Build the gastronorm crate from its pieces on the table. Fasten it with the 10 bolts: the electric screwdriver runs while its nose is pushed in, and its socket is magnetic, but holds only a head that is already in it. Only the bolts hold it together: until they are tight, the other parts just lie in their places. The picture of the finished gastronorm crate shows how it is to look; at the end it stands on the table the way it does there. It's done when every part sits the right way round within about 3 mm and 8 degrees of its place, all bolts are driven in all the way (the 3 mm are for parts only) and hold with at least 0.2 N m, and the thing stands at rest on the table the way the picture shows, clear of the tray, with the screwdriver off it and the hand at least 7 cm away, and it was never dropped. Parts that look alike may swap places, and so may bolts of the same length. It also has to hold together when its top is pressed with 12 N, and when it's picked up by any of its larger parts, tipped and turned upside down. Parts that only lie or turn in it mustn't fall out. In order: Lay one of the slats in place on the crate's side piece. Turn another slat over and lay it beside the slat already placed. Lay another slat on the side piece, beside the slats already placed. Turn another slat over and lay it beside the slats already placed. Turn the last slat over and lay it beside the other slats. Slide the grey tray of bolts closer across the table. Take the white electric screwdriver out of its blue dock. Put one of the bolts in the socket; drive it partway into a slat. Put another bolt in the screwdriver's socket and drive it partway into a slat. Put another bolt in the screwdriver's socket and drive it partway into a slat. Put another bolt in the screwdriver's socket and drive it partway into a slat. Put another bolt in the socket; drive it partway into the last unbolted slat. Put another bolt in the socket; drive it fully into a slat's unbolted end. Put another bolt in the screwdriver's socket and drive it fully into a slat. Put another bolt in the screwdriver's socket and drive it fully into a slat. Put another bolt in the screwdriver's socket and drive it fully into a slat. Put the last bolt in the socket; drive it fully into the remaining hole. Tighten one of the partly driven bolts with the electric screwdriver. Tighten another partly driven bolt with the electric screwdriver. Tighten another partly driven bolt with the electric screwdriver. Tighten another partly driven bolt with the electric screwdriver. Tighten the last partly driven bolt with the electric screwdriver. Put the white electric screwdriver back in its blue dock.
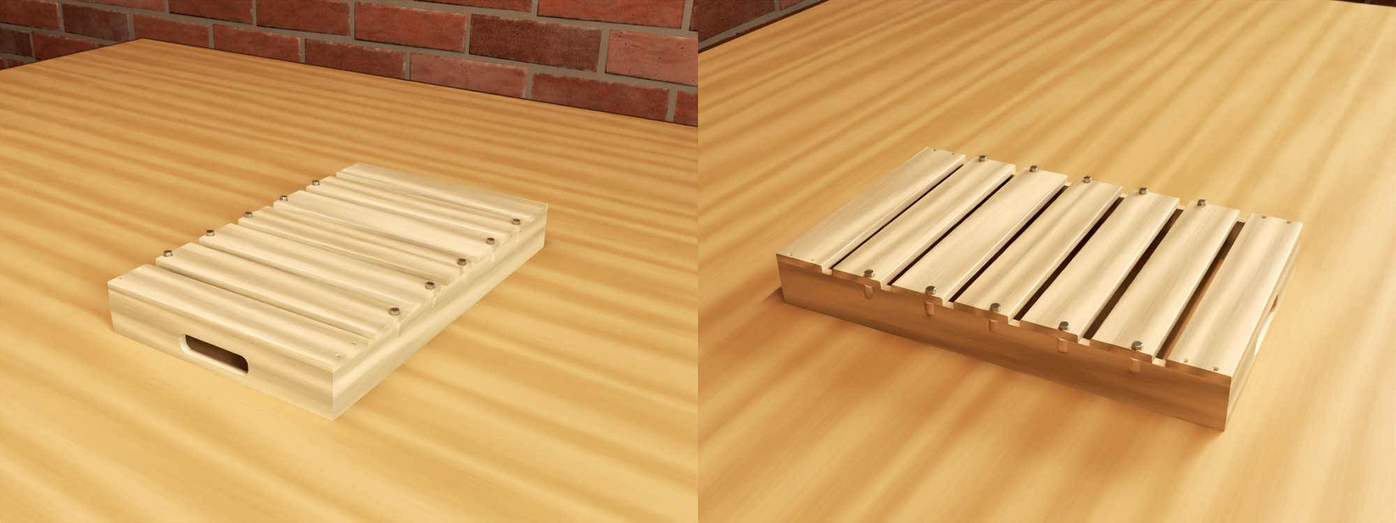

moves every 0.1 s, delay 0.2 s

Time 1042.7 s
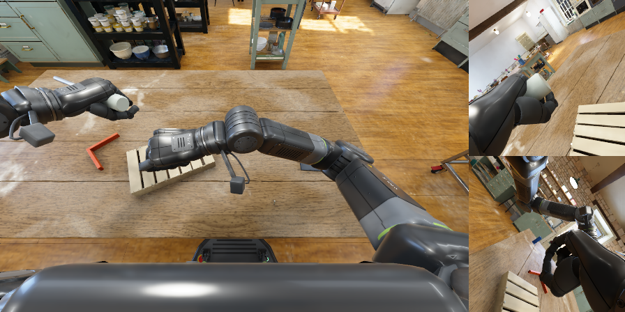C558 R453580293441580512423448463000t519543606i521552608m507545563r490543556l478542551e570585304 L431571330524590535449543426000t535437603i520463569m506465569r491469564l478470562e367576240 E500553

R496507492515489495500 Ll500489485
R498508492515489495500
R500509492515488494500 Lr499488490
R501510492514488495500
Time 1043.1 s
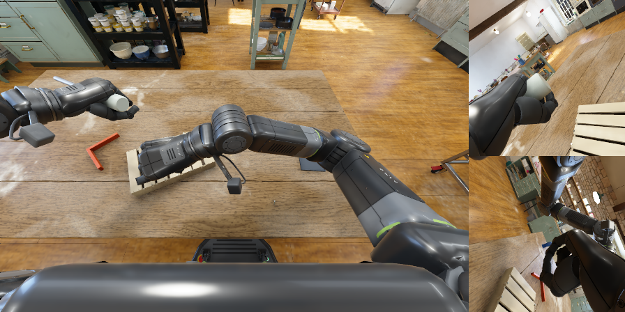C558 R451584290444581520427464441000t519543606i521552608m507545563r490543556l478542551e566580307 L431571330524590535449543426000t535437603i520463569m505465569r491469564l478470562e367576240 E500553

R502511492514488495500
R503512493514488495500
R504511494514488494500
R506512494514488494500
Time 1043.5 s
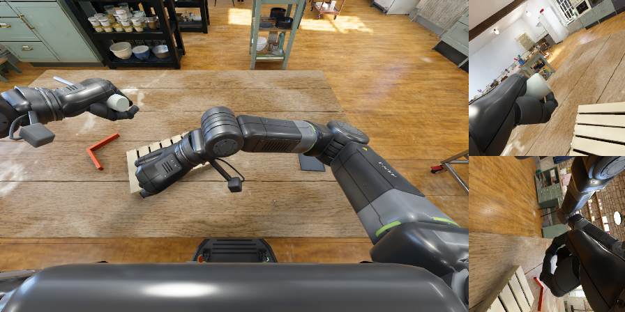C558 R451589288446580528437484424000t519543606i521552608m507545563r490543556l478542551e563575310 L431571330524590535449543426000t535437603i520463569m505465569r491469564l479470562e367576240 E500553

R507512494514487495500
R508513494514487495500
R509513494513487495500 Lm500488491
R510513494513487494500
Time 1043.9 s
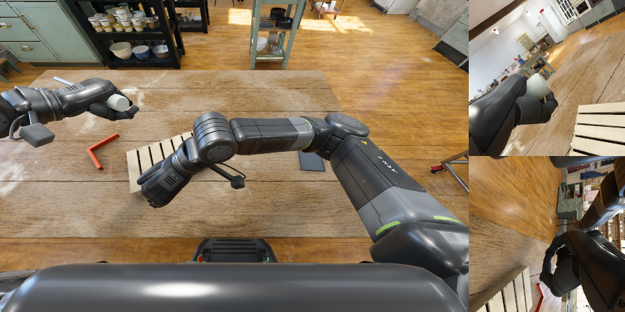C558 R453594286447577534451504413000t519543606i521552608m507545563r490543556l478542551e561571311 L431571330524590535449543426000t535437603i520463569m505465569r491469564l479470562e367576240 E500553

R511514495513486494500
R512514496512486494500 Ll499489485
R513514496512486494500
R514514497512486493500
